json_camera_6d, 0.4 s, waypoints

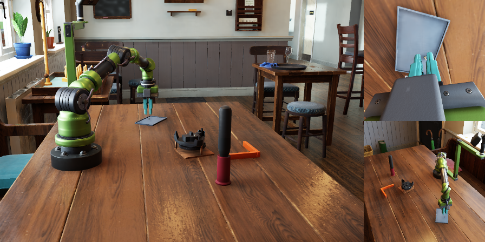R -160 -45 1882, 0 97 26, -100 -1 2, 12. Camera 489, 0 -97 -26
{"arm": {"position": [-0.160, -0.045, 1.882], "rotation": [-0.019, 0.259, -0.966, -1.000, -0.009, 0.017], "gripper": 0.012}}

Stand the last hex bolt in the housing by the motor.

{"arm": {"position": [-0.159, -0.015, 1.892], "rotation": [-0.010, 0.258, -0.966, -1.000, -0.007, 0.009], "gripper": 0.012}}
